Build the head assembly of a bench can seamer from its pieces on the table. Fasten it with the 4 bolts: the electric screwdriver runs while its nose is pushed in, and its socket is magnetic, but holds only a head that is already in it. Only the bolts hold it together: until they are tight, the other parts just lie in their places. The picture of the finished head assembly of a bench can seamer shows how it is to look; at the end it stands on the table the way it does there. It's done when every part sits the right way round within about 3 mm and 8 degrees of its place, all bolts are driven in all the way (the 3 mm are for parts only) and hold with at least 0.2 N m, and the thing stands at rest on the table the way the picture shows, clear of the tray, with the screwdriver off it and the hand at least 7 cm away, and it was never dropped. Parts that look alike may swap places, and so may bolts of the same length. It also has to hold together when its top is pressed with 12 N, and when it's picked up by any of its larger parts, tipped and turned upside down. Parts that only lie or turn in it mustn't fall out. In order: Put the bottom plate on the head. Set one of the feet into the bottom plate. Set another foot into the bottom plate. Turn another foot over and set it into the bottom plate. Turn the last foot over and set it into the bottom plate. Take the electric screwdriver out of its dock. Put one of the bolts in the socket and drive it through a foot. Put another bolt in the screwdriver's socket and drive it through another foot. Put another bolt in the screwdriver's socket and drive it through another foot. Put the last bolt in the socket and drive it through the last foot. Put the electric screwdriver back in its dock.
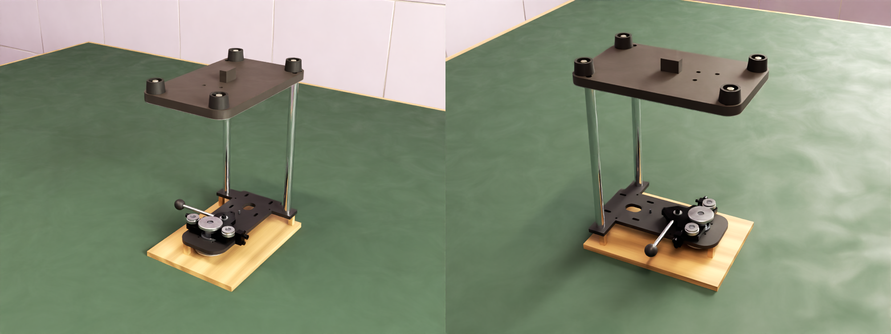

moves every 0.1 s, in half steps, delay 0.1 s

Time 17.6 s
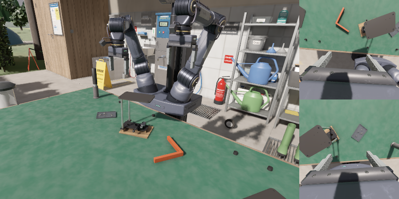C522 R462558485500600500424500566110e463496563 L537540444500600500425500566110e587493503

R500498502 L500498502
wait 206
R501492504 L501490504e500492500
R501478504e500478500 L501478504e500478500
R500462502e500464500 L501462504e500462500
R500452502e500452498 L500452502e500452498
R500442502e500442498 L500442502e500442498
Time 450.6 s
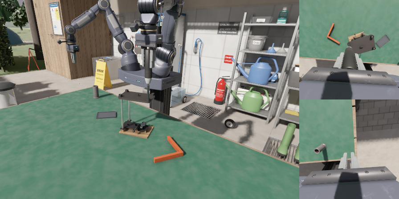C522 R358567592500600500425500566011e413465626 L502540435501600501425500566033e531468506

hold
hold
L503510504
hold
hold
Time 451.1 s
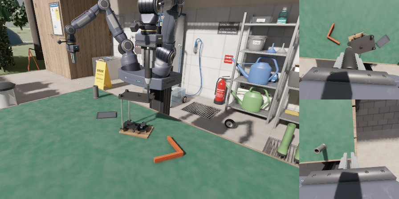C522 R358567592500600500425500566011e413465626 L502540435501600501425500566033e531468506

L500508502
hold
hold
hold
L502508502
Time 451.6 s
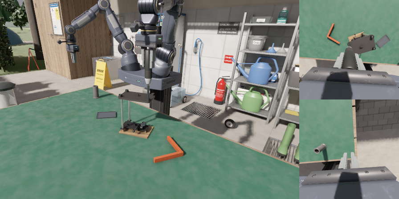C522 R358567592500600500425500566011e413465626 L502540435501600501425500566033e531468506

L502510502
hold
L500508502
hold
hold
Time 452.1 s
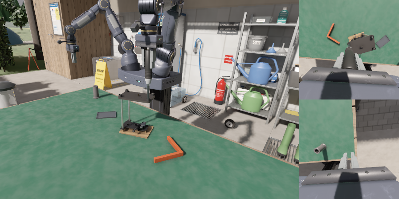C522 R358567592500600500425500566011e413465626 L502541435501600501424500565033e531468506

L500510502
hold
hold
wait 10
L502508502
L502500502
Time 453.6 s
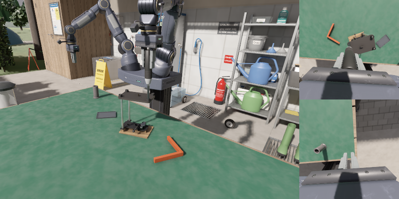C522 R358567592500600500425500566011e413465626 L502541435501600501425500566033e531468506

L502490502
L500476502
L501462504
L501462504
hold
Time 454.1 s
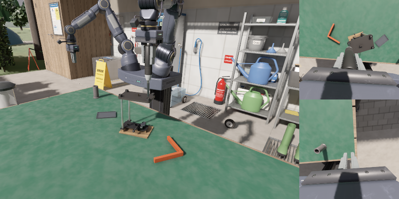C522 R358567592500600500425500566011e414465627 L502536435501600501425500566033e532467506

hold
hold
hold
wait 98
L498494509
L483484528
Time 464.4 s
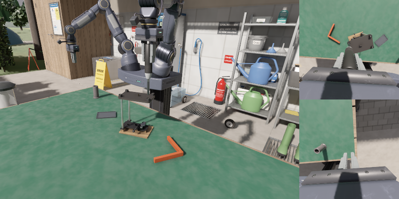C522 R358567592500600500425500566011e414465626 L502535435500600501425500566033e532467507

L463476550
L446482573
L434492587
L432500594
L432502596
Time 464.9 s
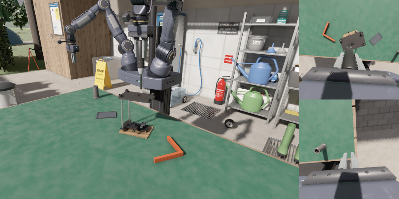C522 R358567592500600500425500566011e414465627 L491532449501600501425500566033e533463514

L434506593
L433508591
L433510591
L433510591
L435510589
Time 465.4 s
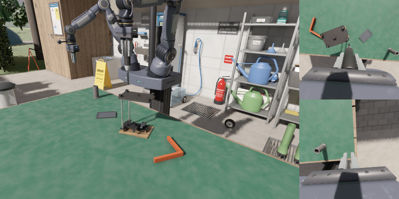C522 R358567592500600500425500566011e414465626 L475534470501600501425500566033e533460520

L434510587
L435510589
L435510593
L434512593
L431514592
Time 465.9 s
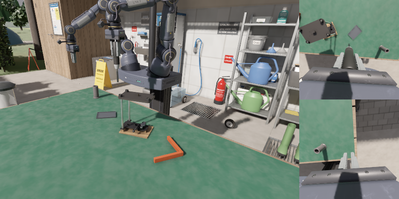C522 R358567592500600500425500566011e414465626 L456538495501600501425500566033e526460522

L436516587
L436516587
L435516589
L435514591
L435514591
